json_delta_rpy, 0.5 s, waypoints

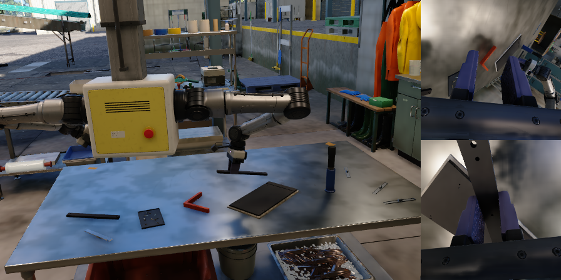R 235 -365 140, -7 19 -98, 96 27 -2, 21. L 372 263 249, 26 -72 -64, 24 -59 77, 31. Base. Camera -1415 -322 819, 95 3 -31, 2 -100 -5

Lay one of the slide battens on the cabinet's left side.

{"right": {"position": {"x": -96.7, "y": -152.0, "z": -53.3}, "rotation": {"roll": -10.3, "pitch": -4.2, "yaw": 32.5}, "grip": 0.00}, "left": {"position": {"x": 0.0, "y": -0.2, "z": -0.2}}}
